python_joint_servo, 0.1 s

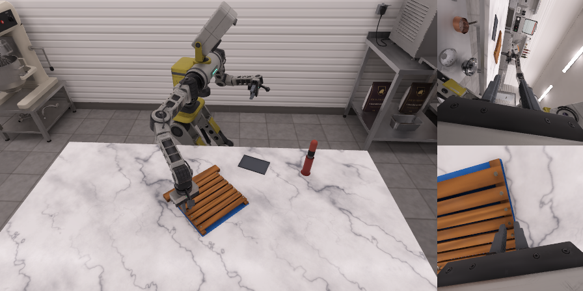R joints 96 95 -112 53 -81 77 -11, 231 -729 53, 0 0 -100, -54 -84 0, 17. L joints -10 33 5 115 123 -81 -166, 309 142 140, 0 -100 1, 0 1 100, 40. Torso joints 339. Base. Camera 585 -1324 987, -25 72 -65, 95 31 -1
right.servo_j([1.677, 1.665, -1.958, 0.919, -1.410, 1.343, -0.188])
right.gripper.move(0.017)
left.servo_j([-0.168, 0.581, 0.090, 2.009, 2.143, -1.406, -2.895])
left.gripper.move(0.040)
torso.move(0.339)
base.move(0.000, 0.000, 0.000)

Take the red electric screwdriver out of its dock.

right.servo_j([1.677, 1.664, -1.959, 0.919, -1.409, 1.342, -0.188])
base.move(0.000, 0.000, -0.001)
